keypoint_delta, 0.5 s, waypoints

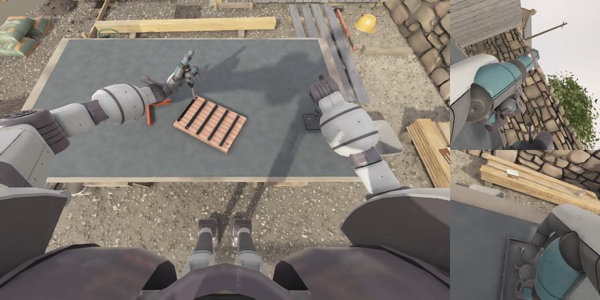R 502 705 469, 3 98 17, 97 2 -25, 0, tips 24 44 133, 27 73 135, 9 54 92. L -100 510 544, 85 -30 -43, -42 8 -90, 0, tips 85 -117 98, 31 -46 83, 7 -42 72. Base. Head 0 68. Camera 726, 0 93 38, 100 0 0

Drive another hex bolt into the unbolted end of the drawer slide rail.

R500500500496500501504500499i500500500m500500500 L500500500499499501499499501t498499500i500499495m500497498 B500500500 E501500
